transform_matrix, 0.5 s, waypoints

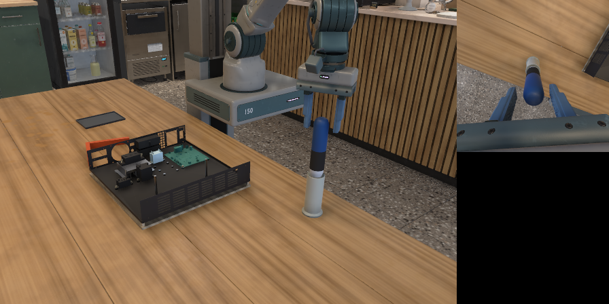R 614 -231 982, 0 -1 -100, -89 -46 0, 52. Base. Camera 1146 -868 1304, -72 54 -43, 59 81 0
matrix: 0.463 -0.886 0.001 0.614 -0.886 -0.463 -0.005 -0.231 0.005 0.002 -1.000 0.982; gripper: 0.052
base: 0.000 0.000 0.000

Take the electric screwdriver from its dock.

matrix: 0.462 -0.887 0.010 0.611 -0.887 -0.462 -0.007 -0.230 0.011 -0.006 -1.000 0.923; gripper: 0.046
